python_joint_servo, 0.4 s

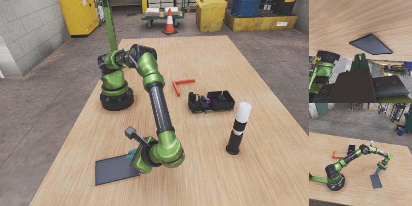R joints 49 63 -27 61 -45 127 -100, 139 -396 62, -58 46 -67, -37 -88 -28, 5. Camera 260 -793 579, -7 80 -60, 100 5 -5
arm.servo_j([0.850, 1.103, -0.469, 1.059, -0.778, 2.217, -1.752])
arm.gripper.move(0.005)

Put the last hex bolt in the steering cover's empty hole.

arm.servo_j([0.764, 0.911, -0.275, 1.250, -0.629, 2.046, -1.916])
arm.gripper.move(0.000)
